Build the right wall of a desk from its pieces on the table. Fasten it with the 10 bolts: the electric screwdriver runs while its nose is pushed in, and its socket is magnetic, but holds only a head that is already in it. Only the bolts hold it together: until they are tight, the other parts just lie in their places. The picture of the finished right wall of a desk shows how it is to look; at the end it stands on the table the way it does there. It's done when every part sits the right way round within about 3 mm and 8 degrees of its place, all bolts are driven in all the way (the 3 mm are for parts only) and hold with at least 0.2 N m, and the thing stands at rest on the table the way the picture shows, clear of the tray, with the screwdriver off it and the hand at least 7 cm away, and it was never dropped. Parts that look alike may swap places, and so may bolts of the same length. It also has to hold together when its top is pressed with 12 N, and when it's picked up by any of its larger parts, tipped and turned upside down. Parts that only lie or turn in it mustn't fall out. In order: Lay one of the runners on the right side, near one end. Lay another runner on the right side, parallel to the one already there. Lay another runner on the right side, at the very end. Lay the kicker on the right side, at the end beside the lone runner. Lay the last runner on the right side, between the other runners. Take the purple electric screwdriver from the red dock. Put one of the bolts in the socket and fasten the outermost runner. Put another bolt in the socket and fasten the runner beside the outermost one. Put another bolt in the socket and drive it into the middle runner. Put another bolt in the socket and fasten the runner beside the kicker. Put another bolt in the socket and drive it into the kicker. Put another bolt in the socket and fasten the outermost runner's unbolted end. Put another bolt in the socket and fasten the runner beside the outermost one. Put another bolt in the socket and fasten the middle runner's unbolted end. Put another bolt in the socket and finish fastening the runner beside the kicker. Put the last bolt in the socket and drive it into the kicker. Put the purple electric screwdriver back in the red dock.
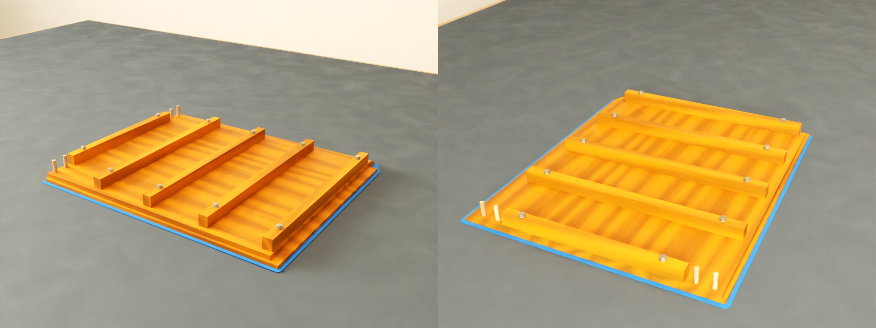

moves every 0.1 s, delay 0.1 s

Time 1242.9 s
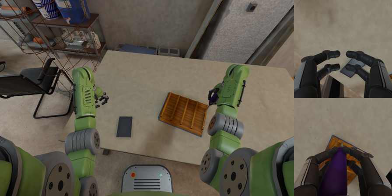C556 R609669361499600498511498401008t519481645i518505644m482506645r482480645e573614293 L424668356499600502582500557011t519514631i518486631m482486631r482514631e442616280 E500556

hold
hold
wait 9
R500500498
R499496498
R500491498
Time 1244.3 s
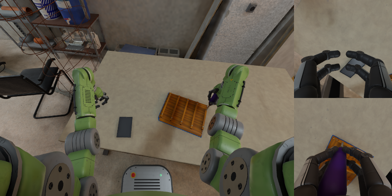C556 R609669361499600498511498401008t520481645i518505644m482505645r482480645e573613293 L424668356499600502582500557011t519514631i518486631m482486631r482514631e442615280 E500556

R501485499
R501484499
R500490498
hold
hold
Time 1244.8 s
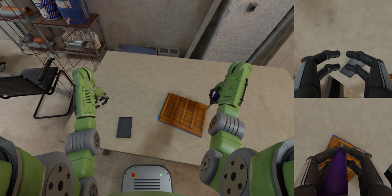C556 R609665360499600497511498401008t520482645i518505645m482505645r482480645e573612292 L424668355499600501582500557011t519514631i518486631m482486631r482514631e441615279 E500556

hold
Rr501526489
Ri501476486m501477486r501526489
Ri501476486m501477486r501526489
Ri501476486m501477486r501526489
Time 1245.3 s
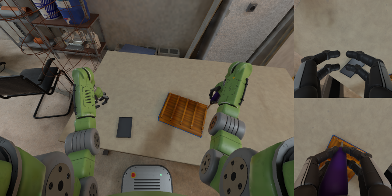C556 R609665360499600497511498401008t520482645i518505645m482505645r482480645e573612292 L424668355499600501582500557011t519514631i518486631m482486631r482514631e441615279 E500556

Ri501476486m501477486r501526489
Ri501476486m501477486r501526489
Ri501476486m501477486r501526489
Ri501476486m501477486r501526489
Ri501476486m501477486r501526489
Ri501476486m501477486r501526489
Ri501476486m501477486r501526489
Rt498515494i501476485m501477486r501526488
Ri501476485m501477486r501526488
Ri501476485m501477486r501526489
Ri501476485m501477486r501526489
Ri501476485m501477486r501526489
Ri501476485m501477486r501526489
Ri501476485m501477486r501526489
Ri501476485m501477486r501526489
Ri501476485m501477486r501526489
Ri501476485m501477486r501526489
Ri501476485m501477486r501526489
Ri501476485m501477486r501526489
Ri501476485m501477486r501526489
Ri501476485m501477486r501526489
Ri501476485m501477486r501526489
Ri501476485m501477486r501526488
Ri501476485m501477486r502526488
Ri501476485m501477486r502526488
Ri501476485m502477486r502526489
Ri502476485m502477486r502526489
Ri502476485m502477486r502526488
Ri502476485m502477486r502526488
Ri502476485m502477486r502526488
Ri502475485m502477486r502526489
Ri502475485m502477486r502526489
Ri502475485m502477486r502526489
Ri502475485m502477486r502526488
Ri502475485m502477486r502526488
Ri502475485m502477486r502526489
Ri502475485m502477486r502526489
Ri502475484m502477486r502526488
Ri502475484m502477486r502526488
Ri502475484m502477486r502526488
Ri502475484m502477486r502526488
Ri502475484m502477486r502526488
Ri502475484m502477486r502526488
Ri502475484m502477486r502526488
Ri502475484m502477486r502526488
Ri502475484m502477486r502526488
Ri502475484m502477486r502526488
Ri502475484m502477486r502526488
Ri502475484m502477486r502526488
Ri502475484m502477486r502526488
Ri502475484m502477486r502526488
Ri502475484m502477486r502526488
Ri502475484m502477486r502526488
Ri502475484m502477486r502526488
Ri502475484m502477486r503526488
Ri502475484m502477486r503526488
Ri502475484m502477486r503526488
Ri502475484m503477486r503526488
Ri502475484m503477486r503526488
Ri502475484m503477486r503526488
Ri503475484m503477486r503526488
Ri503475484m503477486r503526488
Ri503475484m503477486r503526488
Ri503475484m503477486r503526488
Ri503475484m503477486r503526488
Ri503475484m503477486r503526488
Ri503475484m503477486r503526488
Ri503475484m503477486r503526488
Ri503475484m503477486r503526488
Ri503475484m503477486r503526488
Ri503475484m503477486r503526488
Ri503475484m503477486r503526488
R499497499i503475484m503477486r503526488
R502490499i503475484m503477486r503526488
R506480499500501500500i503475484m503477486r503526488
R518472498500503500500i503475484m503477486r503526488
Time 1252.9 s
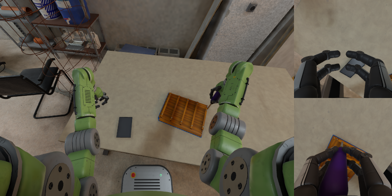C556 R610663360499600497511498401008t520482645i518505645m482505645r482480645e573611292 L424668355499600501582500557011t519514631i518486631m482486631r482514631e441615279 E500556

R531470497500504500500i503475483m503477486r503526488
R539472498500505501500i503475483m503477486r503526488
R540474499501505501500i503475483m503477486r503526488
R535477499501504500500i503475484m503477486r503526488
R527480499500504499500t497515494i503475484m503477486r503526488
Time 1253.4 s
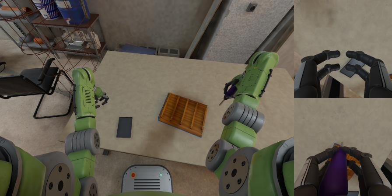C556 R627650360497600498503498400008t520482645i518505645m482505645r482480645e583600296 L424668355499600502582500557011t519514631i518486631m482486631r482514631e441615279 E500556

R515486499i503475483m503477486r503526488
R505492499i503475483m503477486r503526488
Ri503475484m503477486r503526488
Ri503475484m503477486r503526488
R498498498501500500500i503475484m503477486r503526488
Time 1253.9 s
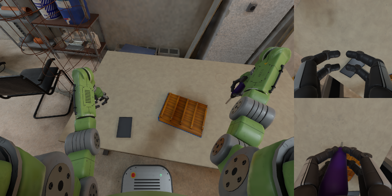C556 R633646360498600497501497400008t519481645i518505645m482505645r482480645e588595299 L424668355499600501582500557011t519514631i518486631m482486631r482514631e441615279 E500556

Ri503475483m503477486r503526488
Ri503475483m503477486r503526488
Ri503475483m503477486r504526488 B500499500
Ri503475483m503477486r504526488 B499495497
R499497499i503475483m503477486r504526488 B496486491
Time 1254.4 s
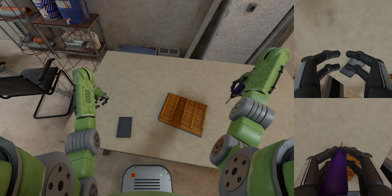C556 R633646360498600498501498400008t519481645i518505645m482505645r482480645e588596298 L424668355499600501582500557011t519514631i518486631m482486631r482514631e441615279 E500556

Ri503475483m503477486r504526488 B493476484
Ri503475483m503477486r504526488 B490467479
Ri503475483m503477486r504526488 B488459474
Ri503475483m503477486r504526488 B486451469
Ri503475483m503478486r504526488 B484446466
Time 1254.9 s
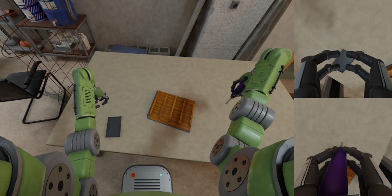C556 R634646359498600498501498400008t519481645i518505645m482505645r482480645e586596299 L425668355499600501582500557011t519514631i518486631m482486631r482514631e439615279 E500556

Ri503475483m503478486r504526488 B483443463
Ri503475483m504478486r504526488 B482441462
Ri503475483m504477486r504526488 B481439461
Ri503475483m504478486r504526488 B481440462
Ri503475483m504478486r504526488 B483443463
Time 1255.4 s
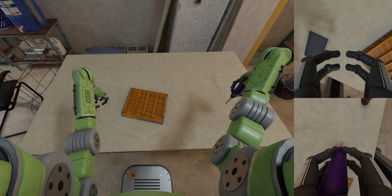C556 R633646360498600498501498400008t519481645i518505645m482505645r482480645e584596300 L424668355499600501582500557011t519514631i518486631m482486631r482514631e437615279 E500556

Ri503475483m504478486r504526488 B484446465
Ri503475483m504478486r504526488 B486451469
Ri503475483m504478486r504526488 B488458473
Ri503475483m504478486r504526488 B490467478
Ri503475483m504478486r504526488 B493475484
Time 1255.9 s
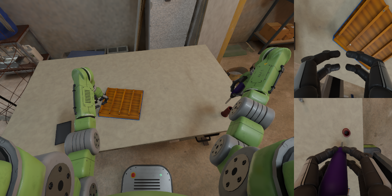C556 R632646360497600498501498400008t519481645i518505645m482505645r482480645e584596300 L423668355498600501583501557011t519514631i518486631m482486631r482514631e437615279 E500556

Ri504475483m504478486r504526488 B496484490
Ri504475483m504478486r504526488
Ri504474483m504478486r504526488
Ri504474483m504478486r504526488
Ri504474483m504478486r504526488
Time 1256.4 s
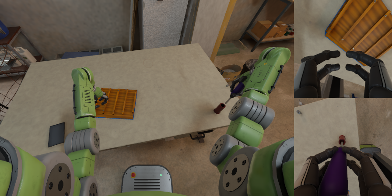C556 R632646360498600498501498400008t519481645i518505645m482505645r482480645e587596298 L423668355499600501582500557011t519514631i518486631m482486631r482514631e440615280 E500556

Ri504474483m504478486r504526488
Ri504474483m504478486r504526488
Ri504474483m504478486r504526488
Ri504474483m504478486r504526488
Ri504474483m504478486r504526488
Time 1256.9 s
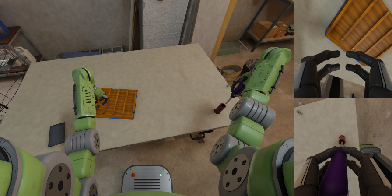C556 R633646360497600498501498400008t519481645i518505645m482505645r482480645e587596298 L424668355498600502582500557011t519514631i518486631m482486631r482514631e441615279 E500556

Ri504474483m504478486r504526488
Ri504474483m504478486r504526488
Ri504474483m504478486r504526488
Ri504474483m504478486r504526488
Ri504474483m504478486r504526488
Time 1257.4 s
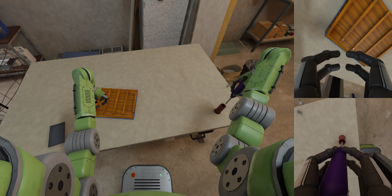C556 R633646360498600498501498400008t519481645i518505645m482505645r482480645e588596298 L424668355499600501582500557011t519514631i518486631m482486631r482514631e441615279 E500556

Ri504474483m504478486r504526488
Ri504474483m504478486r504526488
Ri504474483m504478486r504526488
Ri504474483m504478486r504526488
Ri504474483m504478486r504526488
Ri504474483m504478486r504526488
Ri504474483m504478486r504526488
Ri504474483m504478486r504526488
Ri504474483m504478486r504526488
Ri504474483m504478486r504526488
Ri504474483m504478486r504526488
Ri504474483m504478486r504526488
Ri504474483m504478486r504527488
Ri504474483m504478486r504527488
Ri504474483m504478486r504527488
Ri504474483m504478486r504526488
R499498498i504474483m504478487r504527488
R497506499i504474483m504478487r504527488
R496516500499500500500i504474483m504478487r504527488
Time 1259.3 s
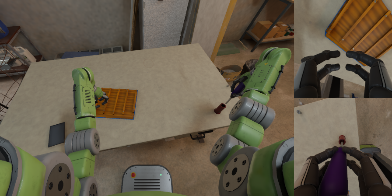C556 R633646360498600498501498400008t519481645i518505645m482505645r482480645e588596298 L424668355499600501582500557011t519514631i518486631m482486631r482514631e441615279 E500556

R496525500i504474483m504478487r504527488
R497528500i504474483m504478487r504527488
R498531499i504474483m504478487r504527488
R499530499i504474483m504478487r504527488
R499528499i504474483m504478487r504527488
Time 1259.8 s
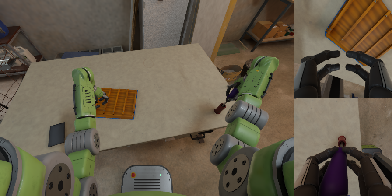C556 R632660360497600496501496400008t519481645i518505645m482505645r482480645e587602298 L424668355499600501582500557011t519514631i518486631m482486631r482514631e441615279 E500556

R499524498i504474483m504478487r504527488
R498514498i504474483m504478487r504527488
Ri504474483m504478487r504527488
Ri504474483m504478487r504527488
Ri504474483m504478487r504527488
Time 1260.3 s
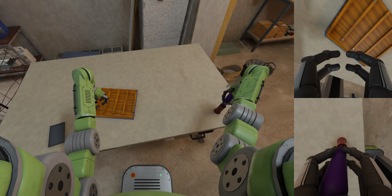C556 R632670360497600497501497400008t519481645i518505645m482505645r482480645e587606298 L424668355499600501582500557011t519514631i518486631m482486631r482514631e441615279 E500556

Ri504474483m504478487r504527488
Ri504474483m504478487r504527488
R499498499i504474483m504478487r504527488
R499499498i504474483m504478487r504527488
R499501498i504474483m504478487r504527488
R499502498i504474483m504478487r504527488
R499497498i504474483m504478487r504527488
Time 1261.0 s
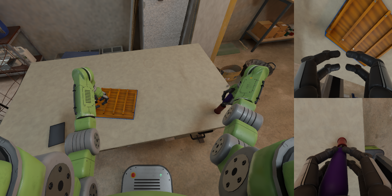C556 R632671360498600497501497400008t519481645i518505645m482505645r482480645e587606298 L424668355499600501582500557011t519514631i518486631m482486631r482514631e441615279 E500556

Rt497514495i504474483m504478487r504527488
Ri504474483m504478487r505527488
Ri504474483m504478487r505527488
Ri504474483m504478487r505527488
Ri504474483m504478487r505527488
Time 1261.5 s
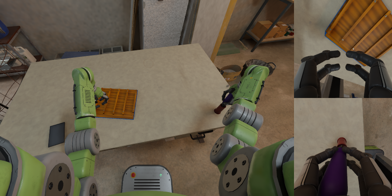C556 R632671360497600497501497400008t519481646i518505645m482505645r482480645e587606298 L424668355499600501582500557011t519514631i518486631m482486631r482514631e441615279 E500556

Ri504474483m504478487r505527488
Ri504474483m504478487r505527488
R499499499t499512495i503479487m503482490r503522491
Rt499505499i501491496m501493497r502509498
Rt500499500i500501500m500501500r500499500
hold
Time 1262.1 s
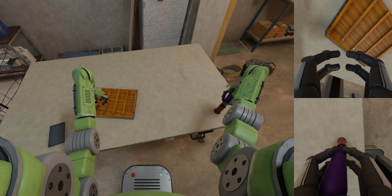C556 R632671360497600497501497400009t520481646i518505645m482505645r482479646e587606298 L424668355499600501582500557011t519514631i518486631m482486631r482514631e441615279 E500556

Rt499498500i500502500m500502500r500498500
Rt499498500i500502500m500502500r500498500
Rt499494500i500507500m500507500r500495500
Rt499487500i500522501m500522501r500487500
Rt499480500i500532500m500532500r500480500
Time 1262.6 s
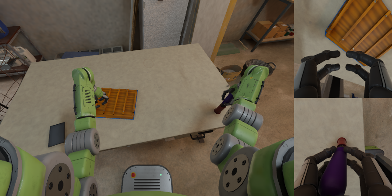C556 R632671360498600497501497400020t519475646i518511645m482512645r482475646e587606298 L424668355499600501582500557011t519514631i518486631m482486631r482514631e441615279 E500556

Rt499481500i500531500m500532500r500480500
Rt500490500i500517500m500517500r500489500
Rt500499500i500505500m500505500r500498500
Rt500503500r500503500
hold
hold
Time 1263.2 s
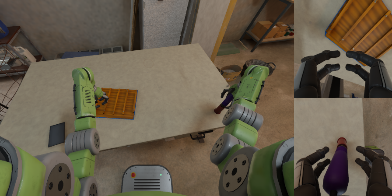C556 R632671360498600497501497400068t519458646i518541646m482542646r482457646e587606298 L424668355499600501582500557011t519514631i518486631m482486631r482514631e441615279 E500556

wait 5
R499497498
R499488498
R500477498
R504467499
R510463499
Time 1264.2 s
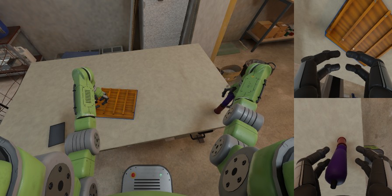C556 R632666360498600497501497400067t518459646i518541646m482541646r482458646e587605298 L424668355499600501582500557011t519514631i518486631m482486631r482514631e441615279 E500556

R523468500500500499500
R535477501501500499500
R540484501
R539487500501500499500
R531490500
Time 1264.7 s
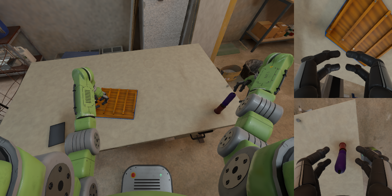C556 R646652361498600498501498400067t518459646i518541646m482541646r482458646e596593301 L424668355499600502582500557011t519514631i518486631m482486631r482514631e441615279 E500556

R523492499502500499500
R512495498
hold
R499499499
hold
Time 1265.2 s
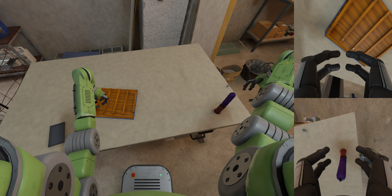C556 R656650361499600499501499400067t518459646i518541646m482541646r482458646e603584303 L424668355499600502582500557011t519514631i518486631m482486631r482514631e441615279 E500556

hold
hold
hold
hold
hold
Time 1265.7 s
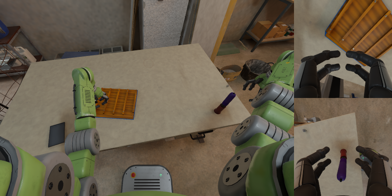C556 R656650361499600499501499400067t518459646i518541646m482541646r482458646e603584303 L424668355499600501582500557011t519514631i518486631m482486631r482514631e441615279 E500556

hold
hold
hold
hold
hold
